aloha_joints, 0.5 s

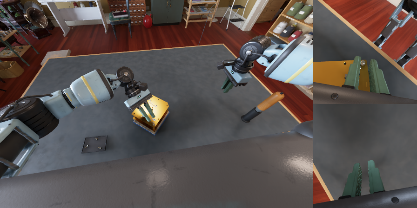R joints 101 66 -84 96 -95 87 -58, 491 -415 173, 0 0 -100, 100 -3 0, 14. L joints 90 16 -84 75 -59 84 -92, 406 -21 140, -64 -43 -64, -56 83 -1, 17. Torso joints 449. Camera 160 -11 592, 57 -9 -82, -15 -99 0
[1.579, 0.282, -1.467, 1.315, -1.027, 1.470, -1.612, 0.15, 1.767, 1.150, -1.468, 1.680, -1.653, 1.520, -1.010, 0.12, 0.449]

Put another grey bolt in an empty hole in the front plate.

[1.589, 0.286, -1.468, 1.319, -1.026, 1.476, -1.597, 0.15, 1.768, 1.150, -1.468, 1.679, -1.653, 1.521, -1.009, 0.12, 0.449]
